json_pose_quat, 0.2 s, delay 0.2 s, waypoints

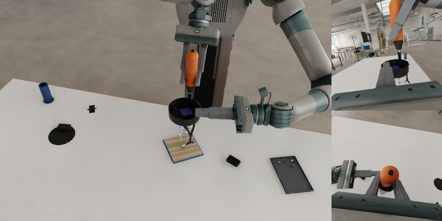R 555 11 1074, 57 0 -82, 0 -100 0, 36. L 587 51 978, 17 -98 -3, -98 -17 0, 0. Base. Camera 1274 125 1626, -71 -19 -68, -26 97 -1
{"right": {"position": [0.555, 0.011, 1.074], "rotation": [0.001, -0.955, 0.000, -0.297], "gripper": 0.036}, "left": {"position": [0.587, 0.051, 0.978], "rotation": [0.447, 0.550, -0.461, 0.534], "gripper": 0.000}, "base": [0.000, 0.000, 0.000]}

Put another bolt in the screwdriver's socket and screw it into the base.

{"right": {"position": [0.555, 0.012, 1.071], "rotation": [0.001, -0.954, -0.002, -0.299], "gripper": 0.026}, "left": {"position": [0.588, 0.051, 0.978], "rotation": [0.446, 0.550, -0.463, 0.533]}}
